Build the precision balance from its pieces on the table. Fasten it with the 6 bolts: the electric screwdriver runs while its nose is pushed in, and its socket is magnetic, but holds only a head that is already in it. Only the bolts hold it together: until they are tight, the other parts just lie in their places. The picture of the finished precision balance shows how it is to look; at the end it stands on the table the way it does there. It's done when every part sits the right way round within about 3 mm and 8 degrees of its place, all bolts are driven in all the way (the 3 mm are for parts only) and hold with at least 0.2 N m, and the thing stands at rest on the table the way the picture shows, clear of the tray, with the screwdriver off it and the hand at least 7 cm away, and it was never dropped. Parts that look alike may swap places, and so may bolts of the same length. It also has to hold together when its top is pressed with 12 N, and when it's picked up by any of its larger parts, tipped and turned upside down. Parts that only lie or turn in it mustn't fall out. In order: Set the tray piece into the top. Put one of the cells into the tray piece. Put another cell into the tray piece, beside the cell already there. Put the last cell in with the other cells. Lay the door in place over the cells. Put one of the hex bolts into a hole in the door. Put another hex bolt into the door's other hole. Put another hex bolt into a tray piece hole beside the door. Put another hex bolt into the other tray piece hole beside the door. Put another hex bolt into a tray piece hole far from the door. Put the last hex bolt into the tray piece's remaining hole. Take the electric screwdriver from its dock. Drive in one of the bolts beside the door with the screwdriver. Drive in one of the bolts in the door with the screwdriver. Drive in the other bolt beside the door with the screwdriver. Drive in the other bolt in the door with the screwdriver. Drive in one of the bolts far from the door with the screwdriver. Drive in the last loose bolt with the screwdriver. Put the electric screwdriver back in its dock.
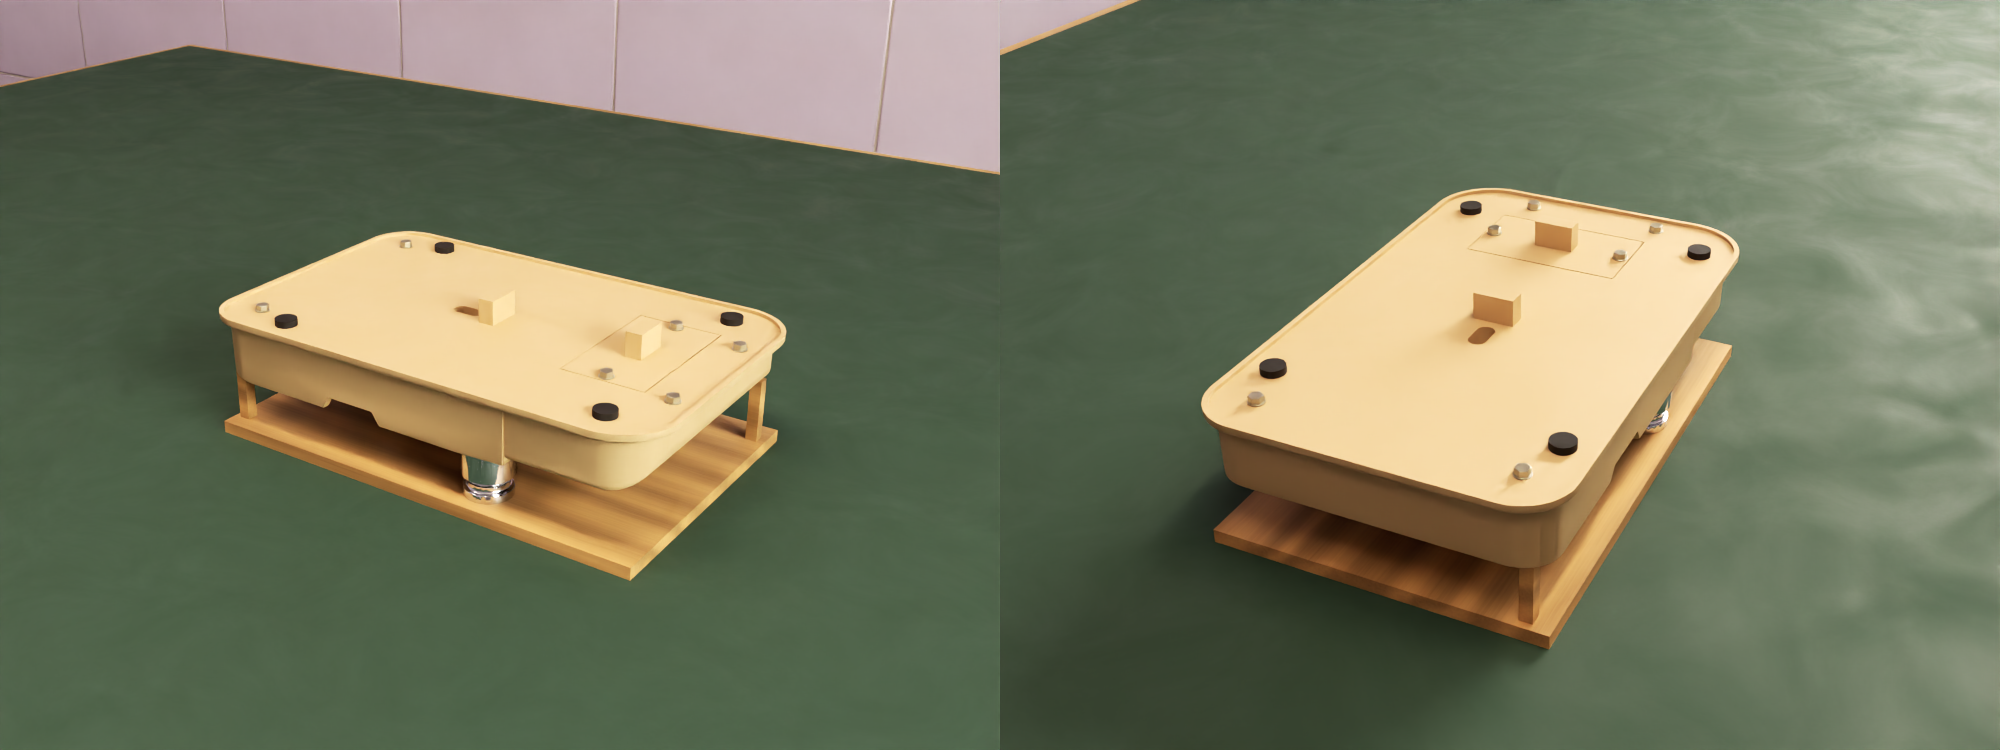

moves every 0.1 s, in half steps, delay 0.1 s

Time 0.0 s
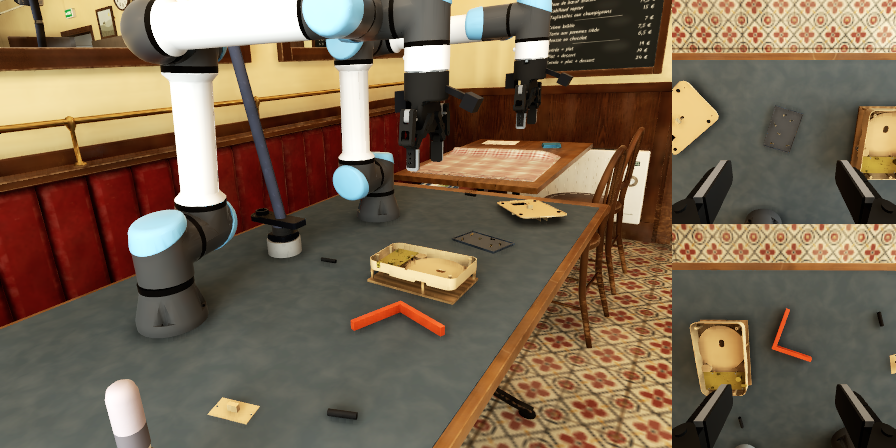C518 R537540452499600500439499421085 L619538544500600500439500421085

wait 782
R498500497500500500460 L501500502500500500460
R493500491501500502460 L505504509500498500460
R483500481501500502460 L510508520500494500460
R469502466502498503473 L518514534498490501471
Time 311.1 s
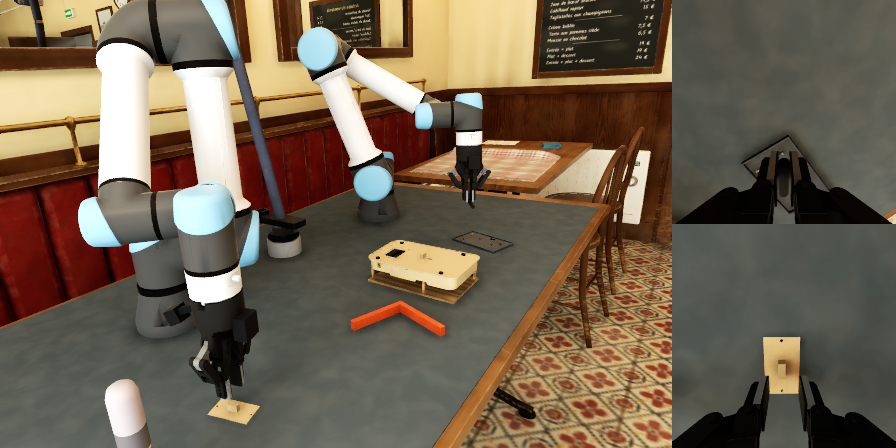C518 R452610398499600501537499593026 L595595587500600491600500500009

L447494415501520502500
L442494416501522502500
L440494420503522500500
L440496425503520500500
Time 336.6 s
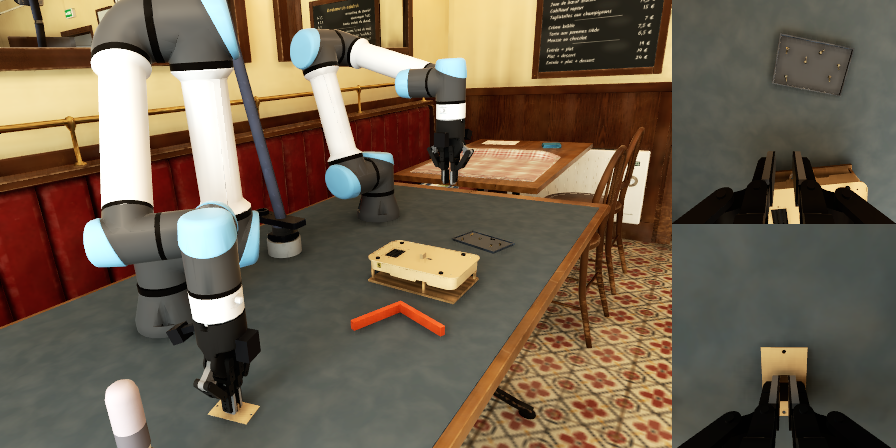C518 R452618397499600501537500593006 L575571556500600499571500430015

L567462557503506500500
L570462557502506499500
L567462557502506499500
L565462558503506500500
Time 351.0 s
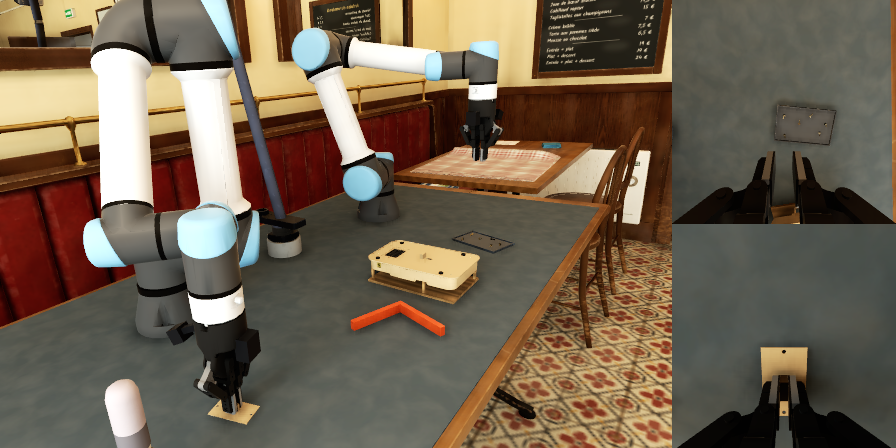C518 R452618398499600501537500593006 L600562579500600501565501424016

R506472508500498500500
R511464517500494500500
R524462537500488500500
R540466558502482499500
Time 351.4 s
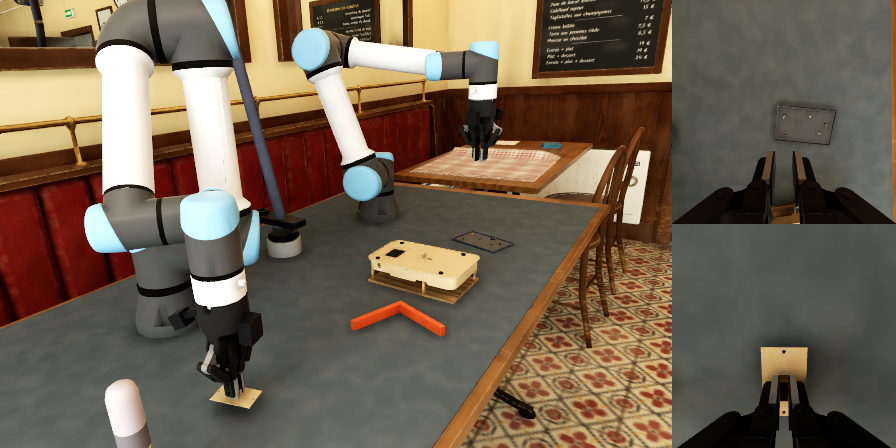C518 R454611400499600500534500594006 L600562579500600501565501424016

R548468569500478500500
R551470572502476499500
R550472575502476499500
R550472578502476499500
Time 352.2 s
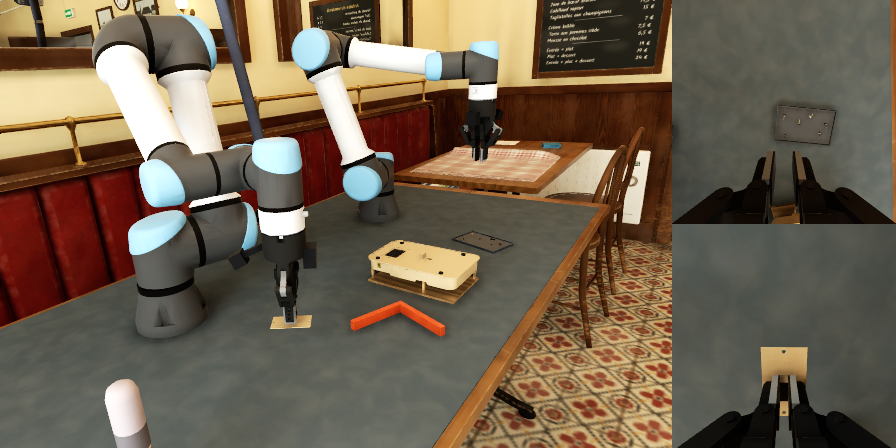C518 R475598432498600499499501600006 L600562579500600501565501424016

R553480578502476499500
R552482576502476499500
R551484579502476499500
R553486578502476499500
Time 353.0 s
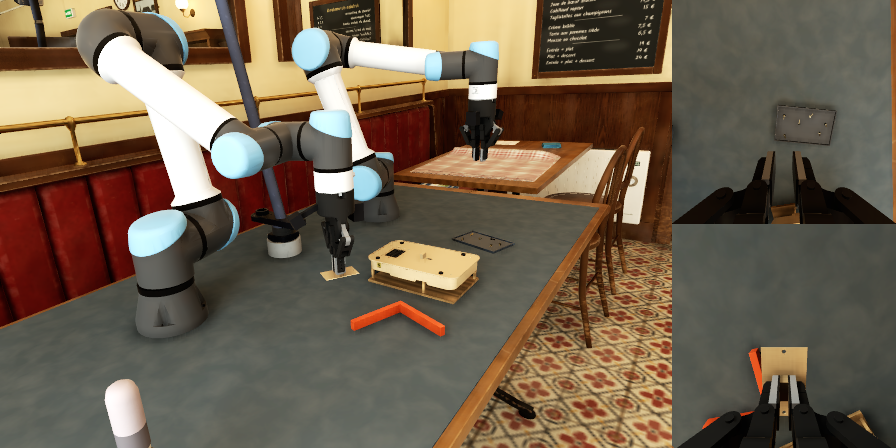C518 R497592466499600498463501593006 L600562579500600501565501424016

R557506577502476499500
R559506576502476499500
R557508577502474499500
R552508576503474498500
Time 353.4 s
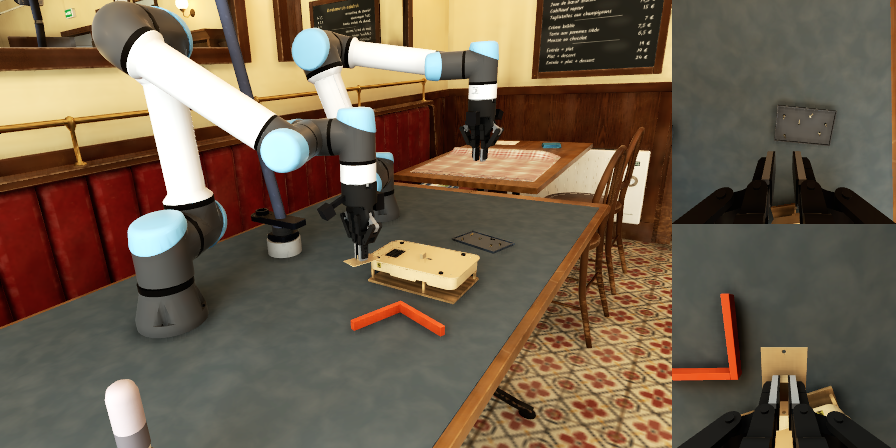C518 R509593483499600497446501584006 L600562579500600501565501424015

R553508578503476498500
R554510580502476499500
R554512580502476499500
R552512576502476499500
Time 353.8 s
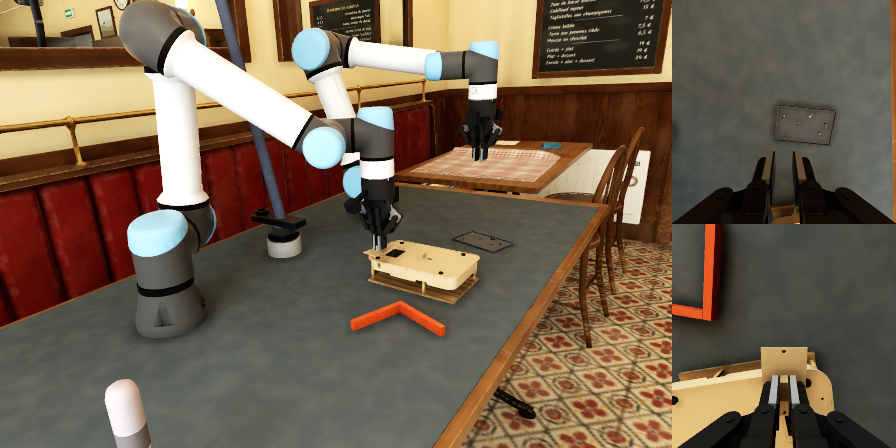C518 R521595500499600498431501573006 L600562579500600501565501424016

R545514564502480499500
R535516549502484499500
R522518528502490499500
R510518513
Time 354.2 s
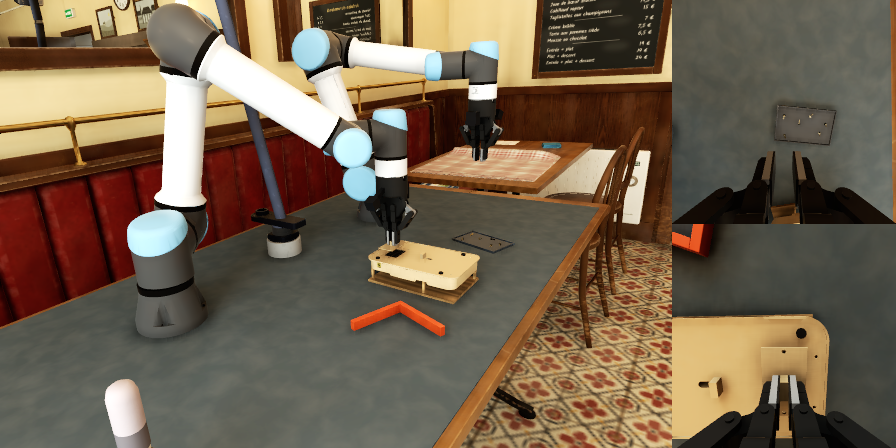C518 R529598513500600498422501562006 L600562579500600501565501424016

R502512503
hold
hold
hold
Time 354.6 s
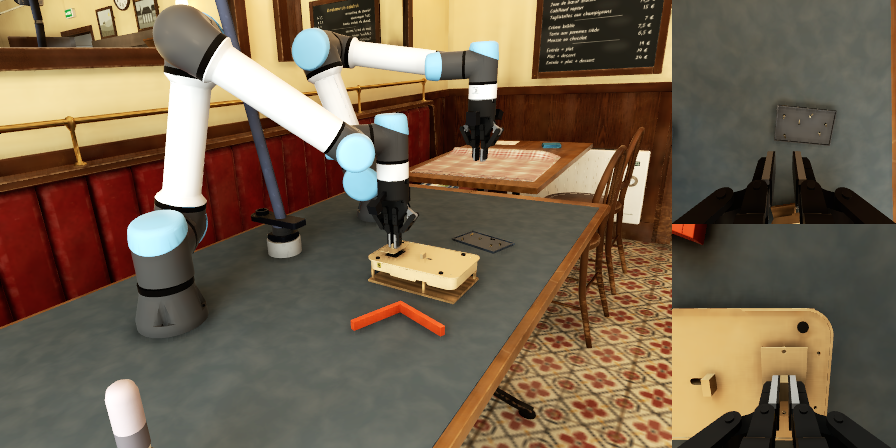C518 R530600514500600498421501562006 L600562579500600501565501424016

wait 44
R501504502500500497500
R504508502498498494500
R504510502497498492500
R504512502498500494500
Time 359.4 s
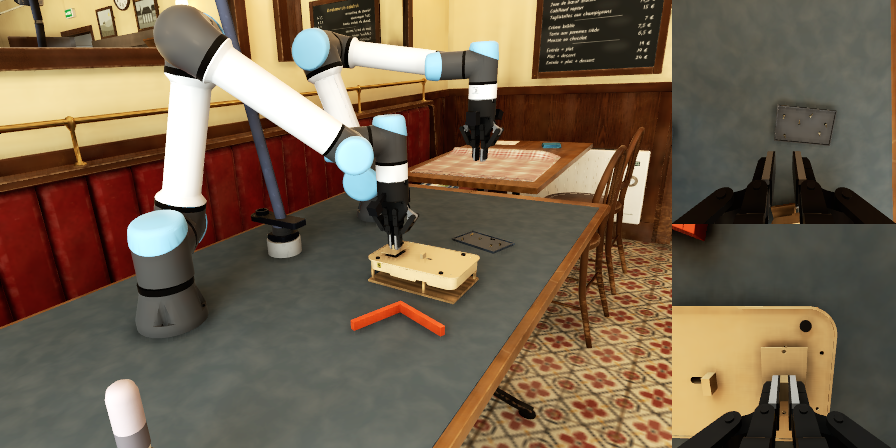C518 R530601514503600497421504561006 L600562579500600501565501424015

R501512502499500496500
R500510500
R499506498
R497502500
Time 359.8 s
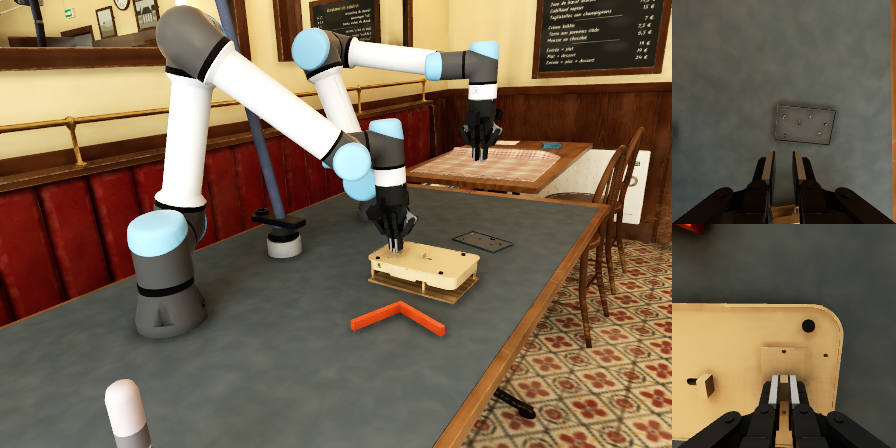C518 R531603514505600497421506561006 L600562579500600501565501424016

R494504499
R493504498
R494504499501500502500
R497504500501500504500
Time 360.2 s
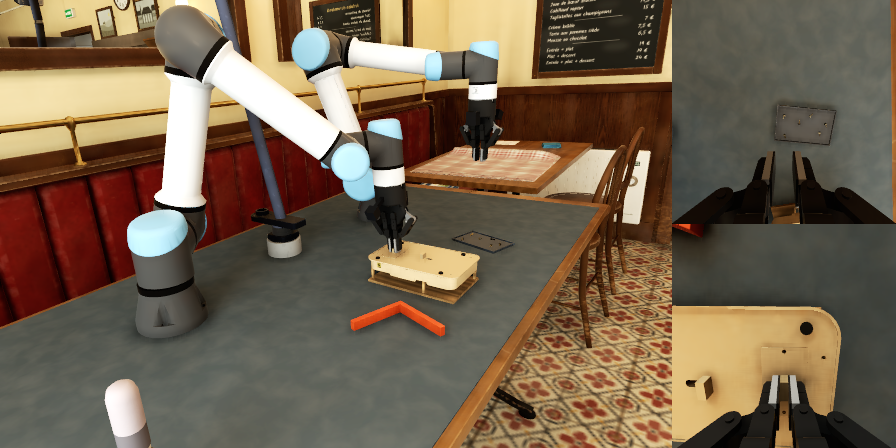C518 R530603514505600497421506561006 L600562579500600501565501424016

R499506498502500506500
R500506500503500508500
R500506500501500507500
hold
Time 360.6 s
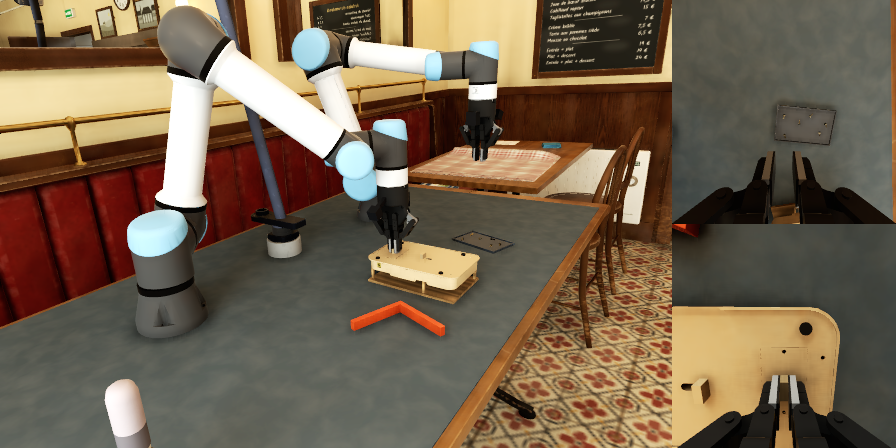C518 R530603514500600498421501561006 L600562579500600501565501424015

R500504500
hold
hold
hold
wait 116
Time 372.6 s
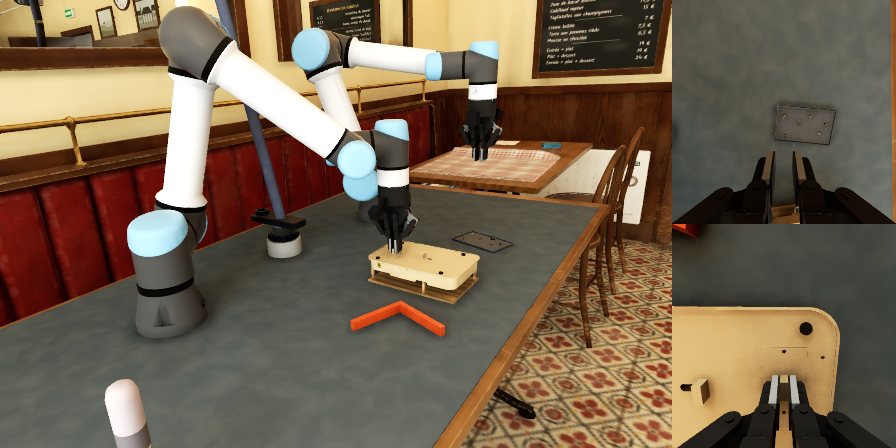C518 R530603514500600498421501561006 L600562579500600501565501424016

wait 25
R500504500500500500517
hold
hold
hold
R500500500 L500498500
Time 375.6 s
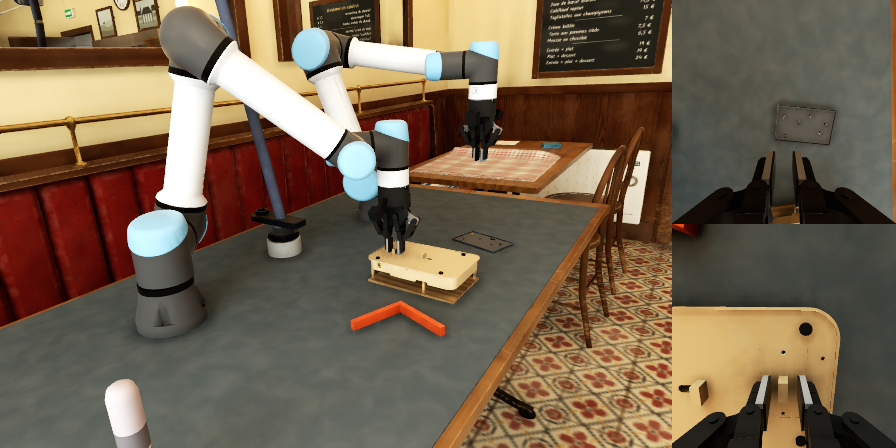C518 R530604514500600498421501561024 L600562579500600501565501424016

R500492500 L500492500
R499480498500500500537 L500486500500502500507
R494466489 L500484497500506500500
R486460475500498500500 L502492493500510500500
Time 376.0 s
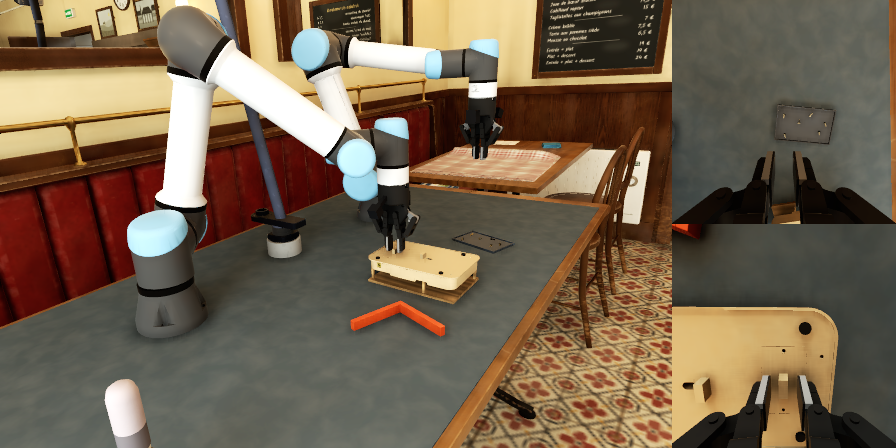C518 R530602514500600498421501561024 L600560579500600501565501424024

R473464452500496500500 L503526485500522500500
R459474431500494500500 L504562479500532500500
R453480420500494500500 L506580475500538500500
R451482417500494503500 L506584475499540498500
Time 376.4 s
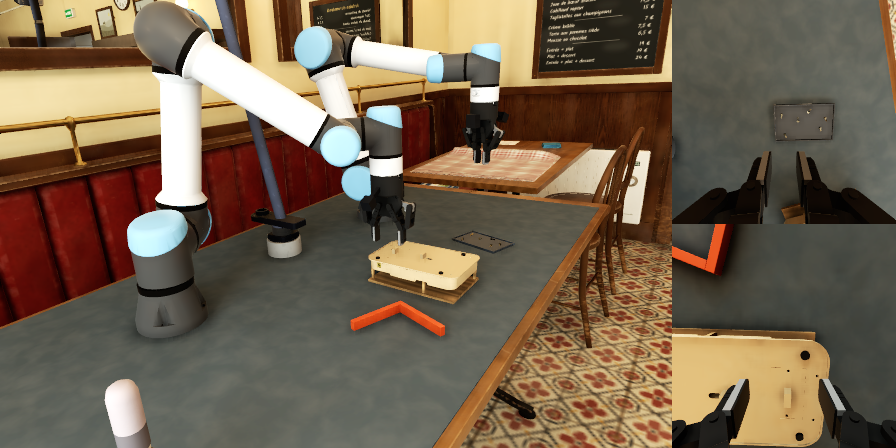C518 R524594504501600499419501559061 L601566576499600501552501415022

R453482413500492503500 L506588475499540498500
R454480411498492501500 L508586474499540498500
R453480413498494501500 L508586474499540498500
R453482413498494501500 L506586475499540498500
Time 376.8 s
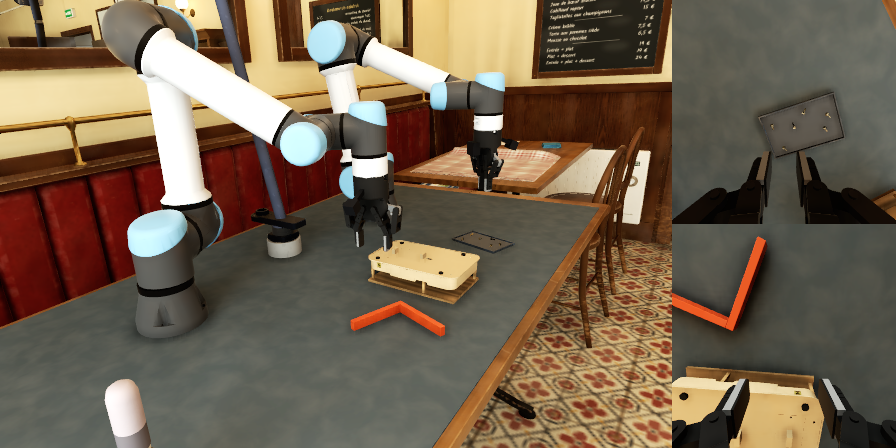C518 R514590485501600499416501554061 L603584570499600501524501403022

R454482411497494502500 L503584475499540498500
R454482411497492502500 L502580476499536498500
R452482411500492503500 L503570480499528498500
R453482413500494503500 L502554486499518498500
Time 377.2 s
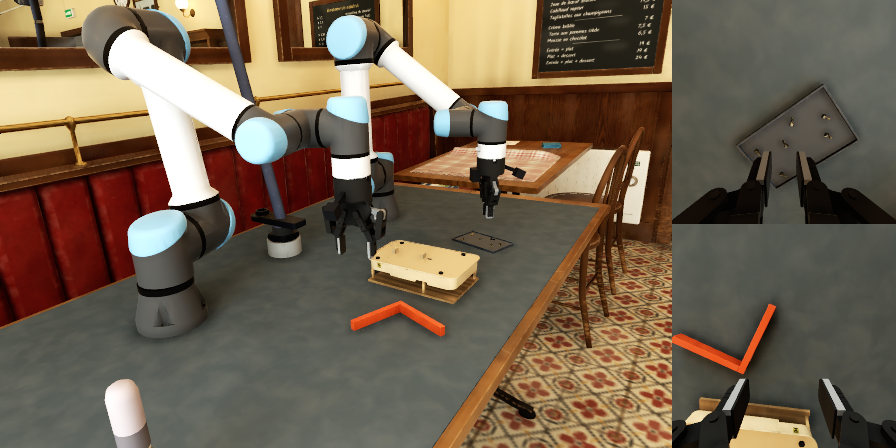C518 R504586466501600500413501550060 L604603565499600501495501400022

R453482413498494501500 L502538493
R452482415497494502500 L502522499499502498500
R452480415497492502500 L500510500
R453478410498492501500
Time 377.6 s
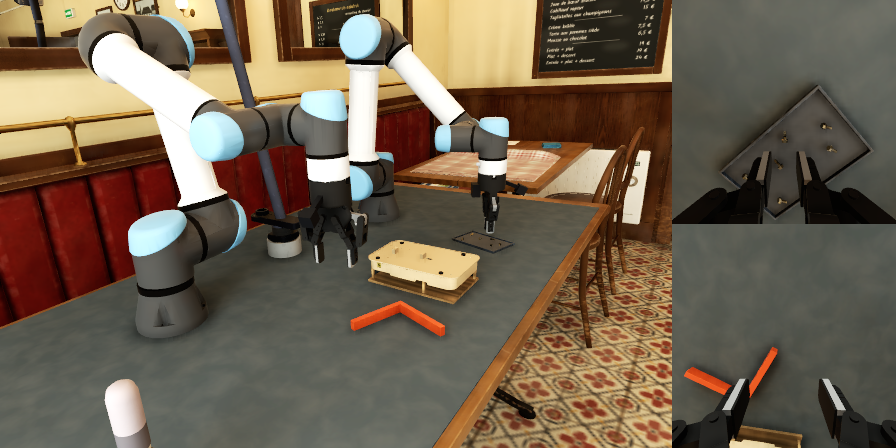C518 R493582448500600500411500546061 L604611563500600501487501401022

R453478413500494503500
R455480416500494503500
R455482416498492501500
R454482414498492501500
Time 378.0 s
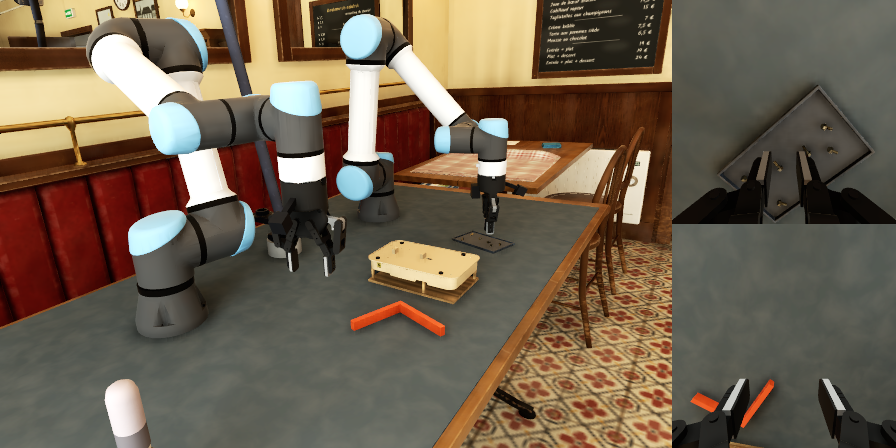C518 R483577429500600501409500541061 L604612563500600501487501401022

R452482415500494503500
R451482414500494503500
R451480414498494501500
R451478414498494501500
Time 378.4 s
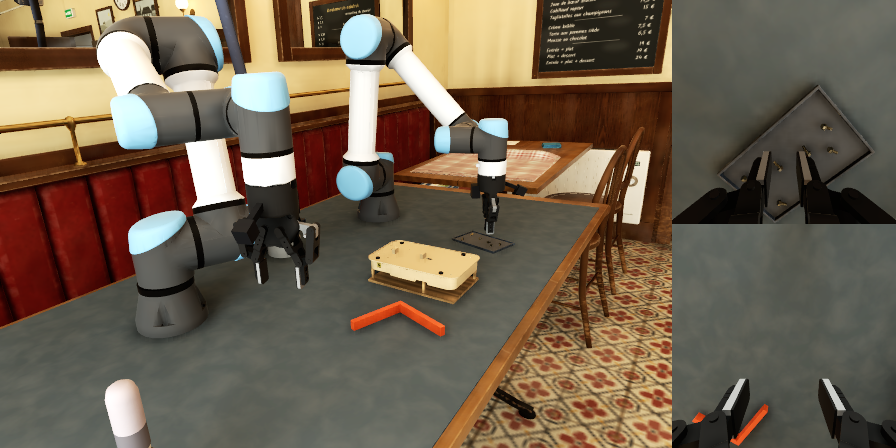C518 R472574411500600502407500536060 L604612563500600501487501401022

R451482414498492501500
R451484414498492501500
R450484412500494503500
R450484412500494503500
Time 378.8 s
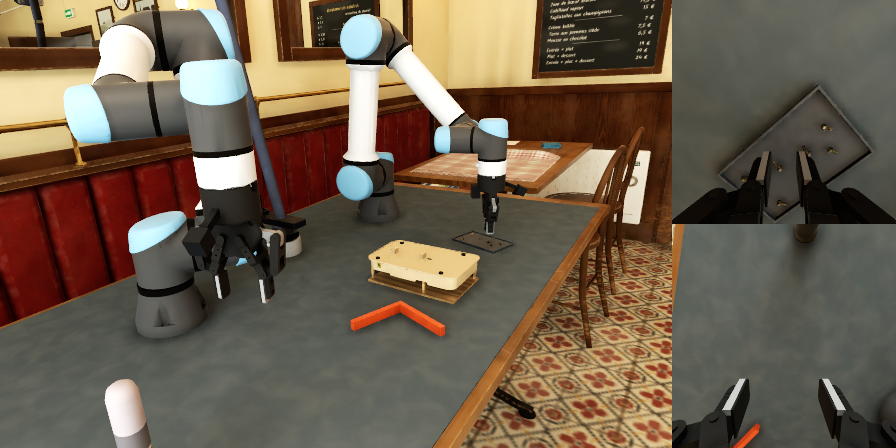C518 R462569392500600501405500530061 L604612563500600501487501401022

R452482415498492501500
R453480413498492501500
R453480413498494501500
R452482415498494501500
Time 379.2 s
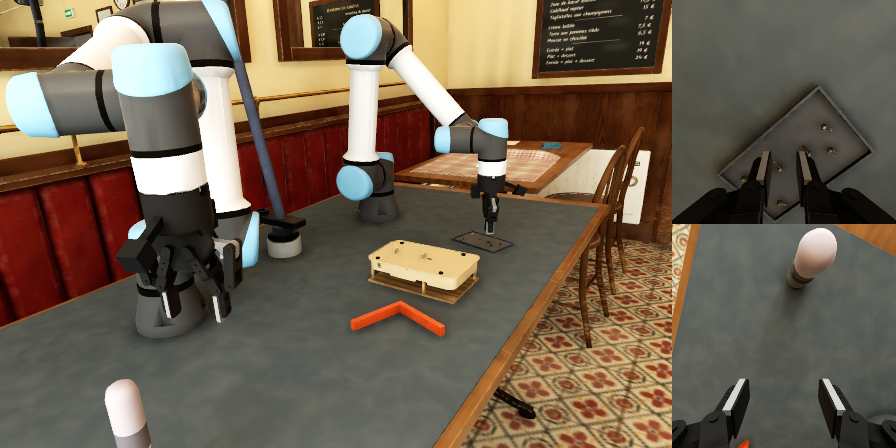C518 R451565374500600502403500525061 L604612563500600501487501401022

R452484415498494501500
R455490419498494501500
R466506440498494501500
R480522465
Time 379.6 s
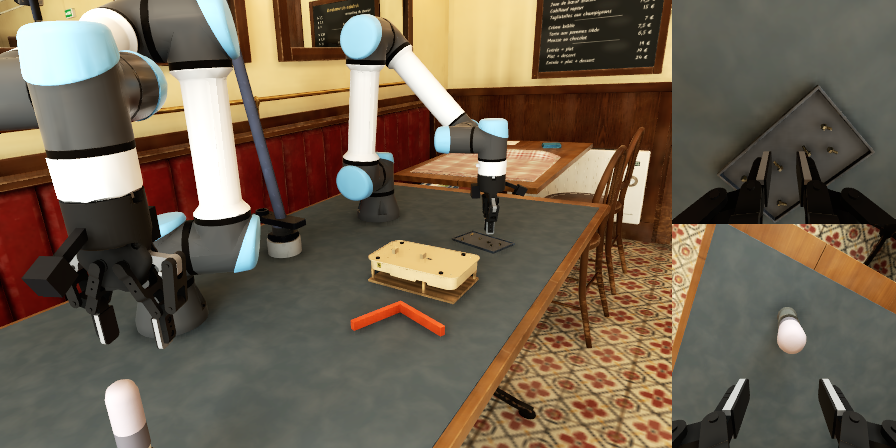C518 R441562355500600501402499520061 L604612563500600501487501401022

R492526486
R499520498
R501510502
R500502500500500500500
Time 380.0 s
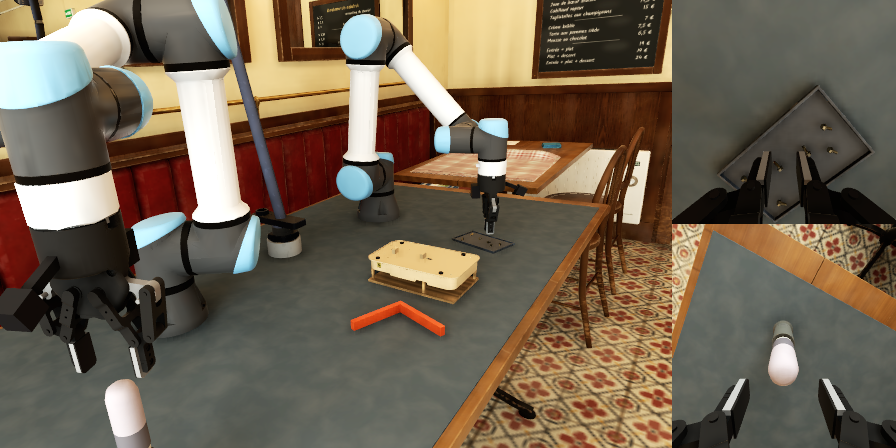C518 R438566351499600501402499519061 L604612563500600501487501401022

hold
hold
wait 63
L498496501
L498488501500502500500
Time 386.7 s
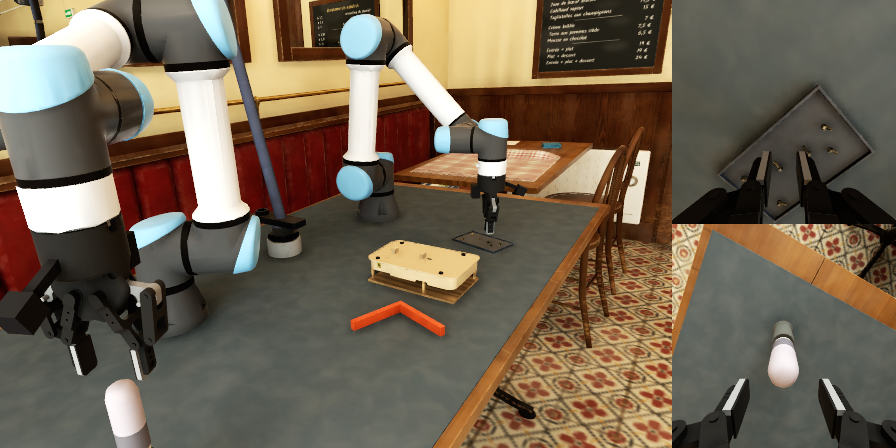C518 R438567351499600501402499519060 L604612563500600501487501401022

L500478500500508500500
L503472498500522500500
L504474495500538500500
L505486491500552500500
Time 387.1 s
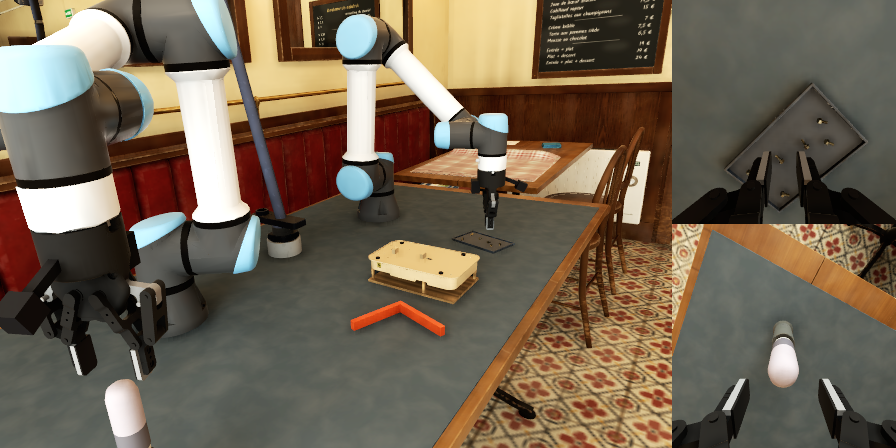C518 R438567351499600501402499519060 L604608563501600500479501402022

L507498489501560502500
L505504491501562502500
L505502491500562500500
L507502489500562500500
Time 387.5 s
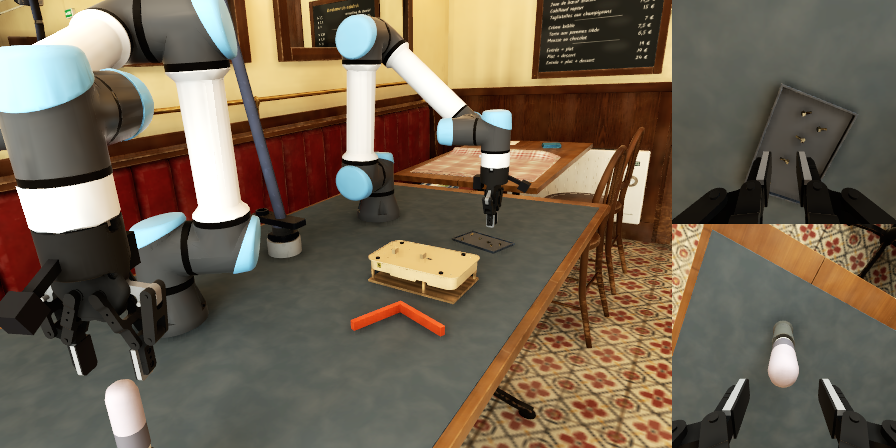C518 R438567351499600501402499519060 L605606561500600501440501420022

L509502488500562500500
L507504489498562501500
L505504491498564501500
L505504491500564500500
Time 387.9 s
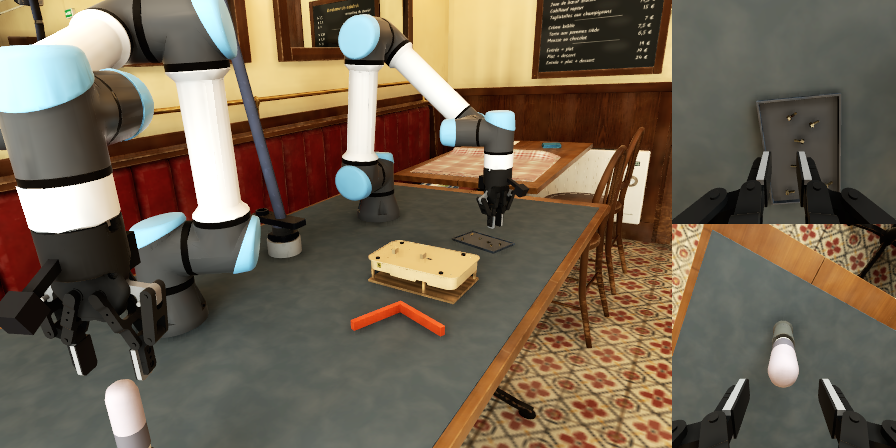C518 R438567351499600501402499519060 L607607558500600501410500456022

L507502489499562498500
L508502491499562498500
L508502491500560500500
L507504489500560500500
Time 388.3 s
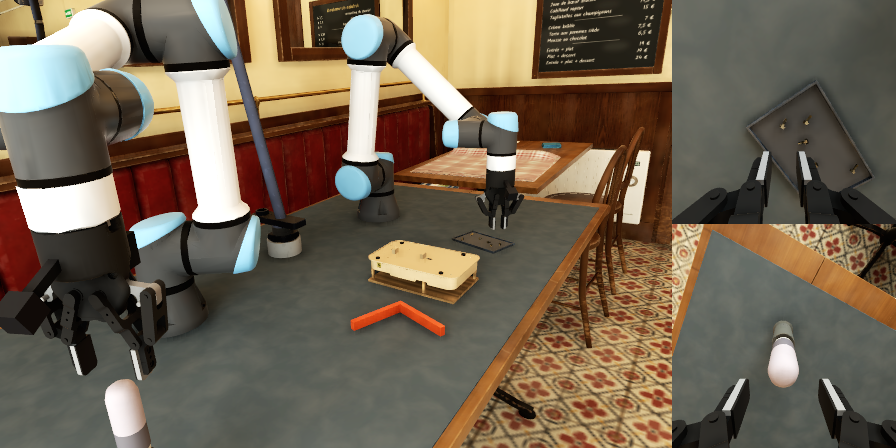C518 R438567351499600501402499519060 L609607556500600500400500504022

L505508491500560500500
L507512492500554500500
L505514494500542500500
L502516496500522500500
